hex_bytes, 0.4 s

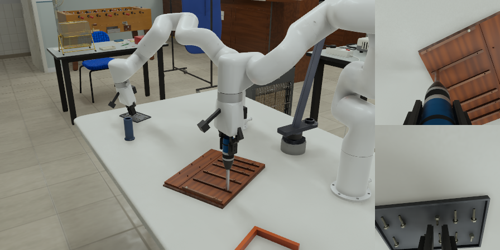R -311 649 1771, 18 97 16, -65 0 76, 10. L 116 499 1026, -1 100 0, -48 0 88, 37. Camera 688, -1 39 92, 100 3 0

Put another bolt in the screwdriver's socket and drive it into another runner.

80B7FD84D800800800E33800800800800800800B0E
